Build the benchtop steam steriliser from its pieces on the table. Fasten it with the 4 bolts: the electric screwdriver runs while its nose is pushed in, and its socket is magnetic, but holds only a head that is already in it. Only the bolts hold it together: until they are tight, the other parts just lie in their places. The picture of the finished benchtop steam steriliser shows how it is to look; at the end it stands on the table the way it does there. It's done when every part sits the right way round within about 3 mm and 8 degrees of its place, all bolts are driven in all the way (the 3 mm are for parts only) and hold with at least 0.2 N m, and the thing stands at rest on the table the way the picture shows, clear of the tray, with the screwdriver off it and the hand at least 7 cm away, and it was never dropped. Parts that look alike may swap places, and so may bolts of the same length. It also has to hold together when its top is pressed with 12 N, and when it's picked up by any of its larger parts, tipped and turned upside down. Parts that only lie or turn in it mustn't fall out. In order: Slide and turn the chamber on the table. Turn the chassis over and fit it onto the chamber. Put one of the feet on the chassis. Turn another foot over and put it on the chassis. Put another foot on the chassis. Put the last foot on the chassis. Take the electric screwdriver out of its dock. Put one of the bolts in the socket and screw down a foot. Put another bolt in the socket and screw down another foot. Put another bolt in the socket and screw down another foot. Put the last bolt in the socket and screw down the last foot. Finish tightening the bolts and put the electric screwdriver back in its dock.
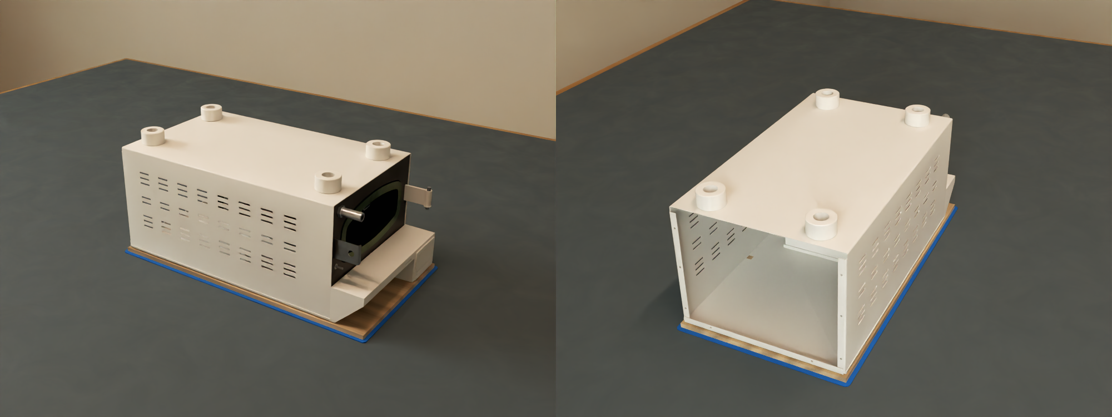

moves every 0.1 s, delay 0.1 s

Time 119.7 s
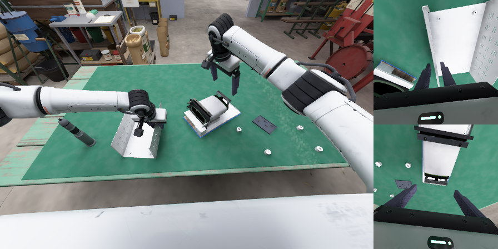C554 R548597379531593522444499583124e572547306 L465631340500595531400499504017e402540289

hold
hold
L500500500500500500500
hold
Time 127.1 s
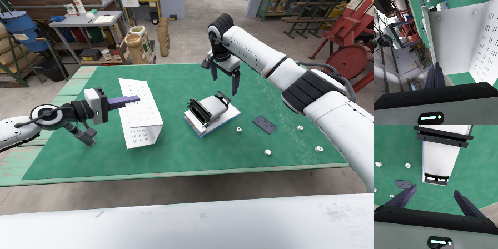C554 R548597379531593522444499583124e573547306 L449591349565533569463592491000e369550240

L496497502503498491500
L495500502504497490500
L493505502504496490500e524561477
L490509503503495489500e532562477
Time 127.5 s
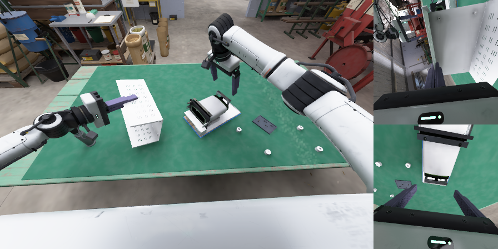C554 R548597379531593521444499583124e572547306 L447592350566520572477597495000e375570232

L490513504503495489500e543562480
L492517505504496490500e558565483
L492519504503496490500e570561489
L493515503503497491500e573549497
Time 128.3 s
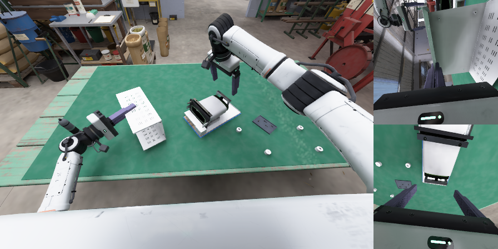C554 R548597379531593522444499583124e572547306 L442604351563502578498600499000e414605226

L501496500501499498500
hold
hold
hold
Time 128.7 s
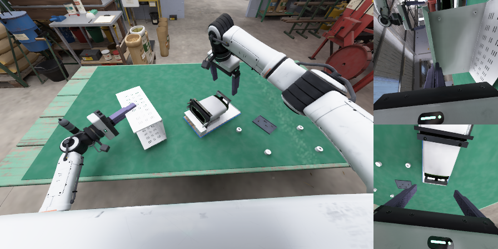C554 R548597379531593522444499583124e572547306 L442604352562501578499600499000e415605225

hold
L500498500501500499500
L500499500502500498500e519506506
L499501500e538511511
L500502500502500499500e548511517
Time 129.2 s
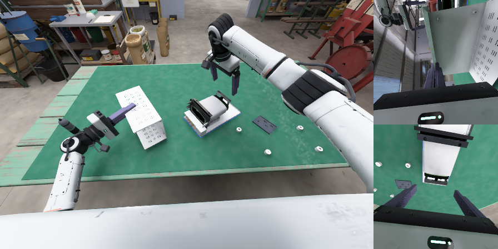C554 R548597379531593522444499583124e573547306 L442604352562500578500600500000e422608227

L501503499501500499500e549508520
L503503499500500498500e532504514
hold
hold
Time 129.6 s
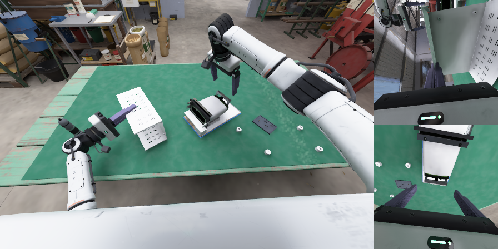C554 R548597379531593521444499583124e572547306 L442606351563500578501600500000e435610233

L500499500e494499497
hold
Le502500500
hold
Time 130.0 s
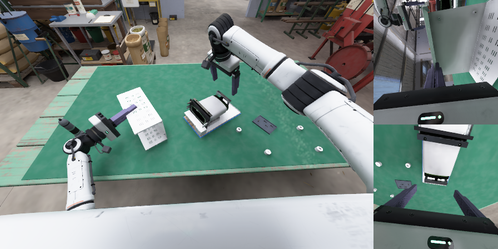C554 R548597379531593522444499583124e573547306 L442606351562499578501600500000e434610232

hold
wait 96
L500499499
R501502499 L500501499
R501504499 L500503500e501505501
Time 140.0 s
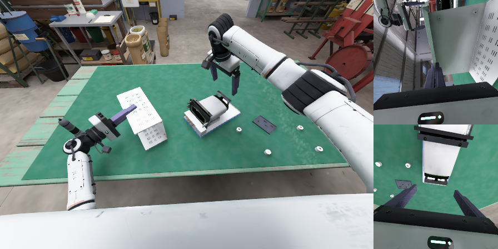C554 R548597379531593522444499583124e573547306 L442606351562499578501600500000e434610232

R500506500 L500504500
R500498500 L500499500e500498500
hold
hold
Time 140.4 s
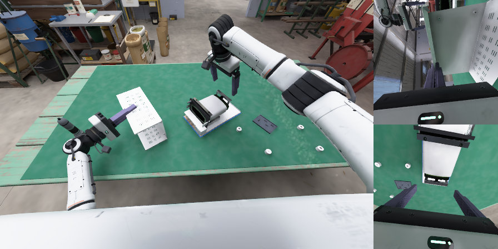C554 R549597379531593522444499583124e573547306 L442607351562499578500600500000e434610232

hold
hold
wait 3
L500499500500500500532
hold
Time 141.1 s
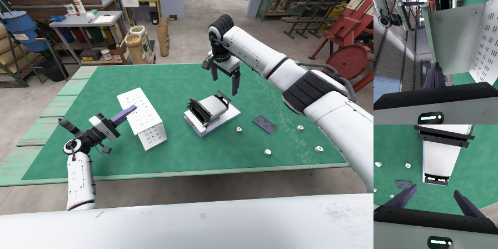C554 R549597379531593522444499583124e573547306 L442607351562499578500600501000e434610232

L500499500500500499500
hold
hold
hold
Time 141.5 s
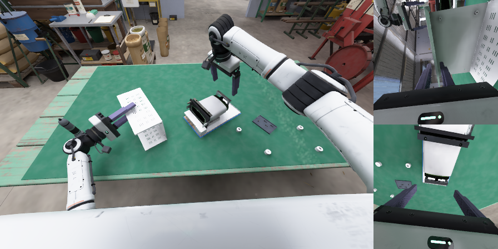C554 R549597379531593522444499583124e573547306 L442606352562499578501600500032e434610232

hold
hold
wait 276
L499500499
R499500500501497500500 L493499495499500498500
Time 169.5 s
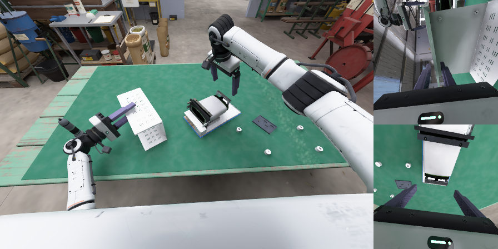C554 R549597379531593522444499583124e573547306 L442607351562499578501600500032e434610232

R497500500502492499500 L485499489497500496500
R490500493503488499500 L475498484495500494500
R481499485504486499500e520503495 L468498480494500492500
R475498479505484499500 L466494477493500491500
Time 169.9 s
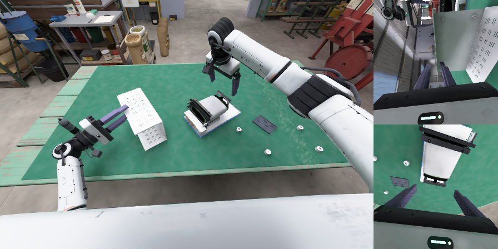C554 R544597376528591531431496573124e579549304 L432606345562499578510599493032e429609228

R472498477504483499500 L469488477492500490500e484497489
R471499477504483499500 L478476479491501489500
R471500478504483499460 L487465483491501489500
R471501479504483499460 L493463487492500490500
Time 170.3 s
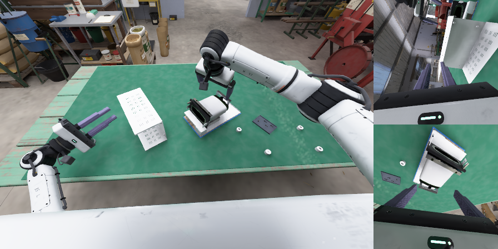C554 R532596366519588544414493551124e584551303 L422596335563500578525595480032e422608222

R471500479504483499460 L495465490494500491500
R471500478504483499460 L497472492495500493500
R471500477504483499460 L498481495497500495500
R471500477504483499460 L499490497499500497500
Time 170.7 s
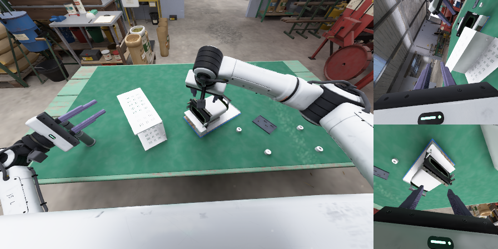C554 R519596356508584554404492527058e585553302 L420583332562499578535589473032e418606220

R471500477504483499474 Le502501502
R470501477505483499500
R470501476505483499500
R470499476504483499500
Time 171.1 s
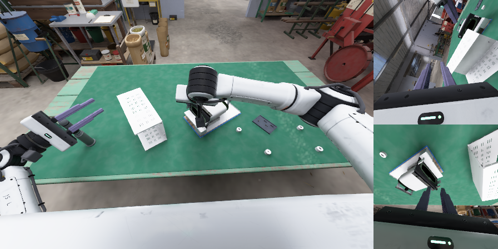C554 R506597345494579561400493500032e584554302 L420582331562499578536589472032e418607220

R470498477504483499500
R469498477504483499500
R470500475504483499500e491505501
R471504475505483499500
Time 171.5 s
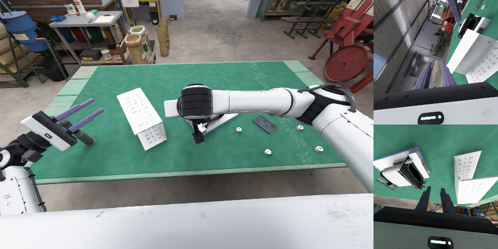C554 R493596335479575562404495474032e580554303 L420582331562499578536589473032e418607220

R472511475505483499500
R476524479504485499500
R481538483503487500500
R489546490502490500500
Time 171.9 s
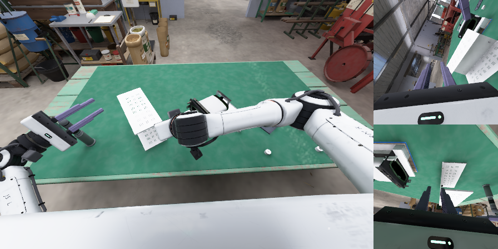C554 R482606325466572561412499452032e577560302 L420582331562499578536589473032e418607220

R496548496501494500500
R498544499501496500500e501507497
R498539498501497500500e487472513
R499531499e472449522
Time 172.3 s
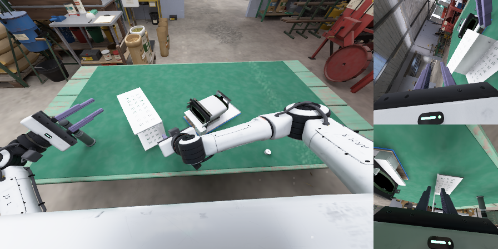C554 R480626324462570560416500446032e575560302 L420582331562499578536589473032e418607220

R501524501500499500500e465447518
R502515501e473463510
hold
hold
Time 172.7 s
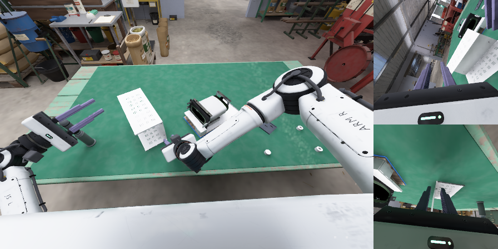C554 R481633324461570560416500445032e565545307 L420583331562499578536589473032e418607220

hold
hold
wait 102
R499500501
R495500507499500500500
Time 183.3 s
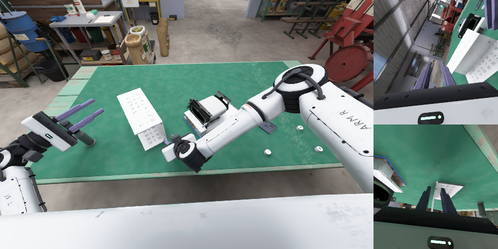C554 R480633324461570560416500445032e565545307 L420583331562499578536589473032e418607220

R490499514
R487499519499500500500
R486499521
R487499521
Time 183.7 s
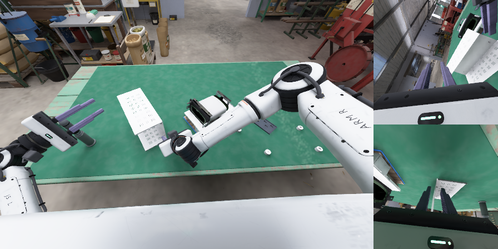C554 R476633331461571559416500445032e562543307 L420583331562499578536589473032e418607220

R487499520
R486500521
R486500521
R488501518
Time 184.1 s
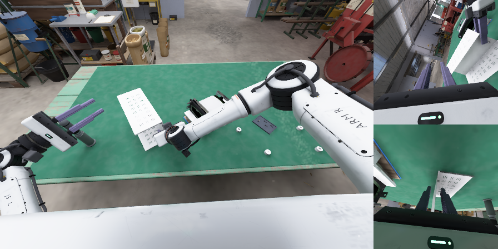C554 R470633340461571559416499445032e557543307 L420583331562499578536589473032e418607220

R491501514
R495501508
hold
hold
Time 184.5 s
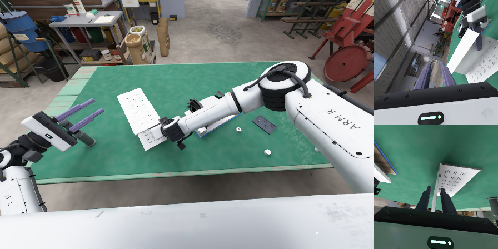C554 R466633345461571558416499445032e554543307 L420583331562499578536589473032e418607220

hold
hold
hold
R500500500500500500468
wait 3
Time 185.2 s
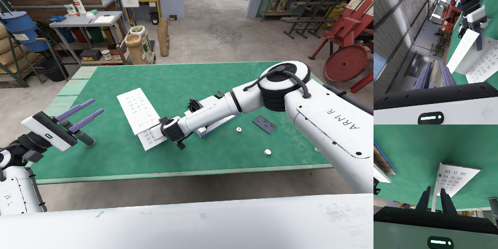C554 R466633345461571559416499445015e554543307 L420583331562499578536589473032e418607220

hold
hold
hold
hold
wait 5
